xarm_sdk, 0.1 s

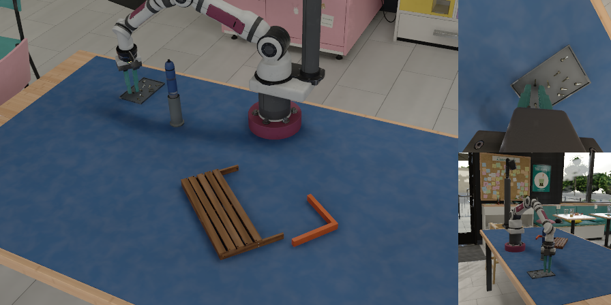R 34 -530 26, -7 -8 -99, -75 66 0, 15. Camera 1446 665 1130, -68 -40 -61, -46 88 -6
arm.set_servo_cartesian([34.0, -529.8, 25.9, -179.8, -6.0, -131.6])
arm.set_gripper_position(155)

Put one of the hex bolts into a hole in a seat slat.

arm.set_servo_cartesian([33.8, -529.0, 21.6, -179.9, -6.4, -131.1])
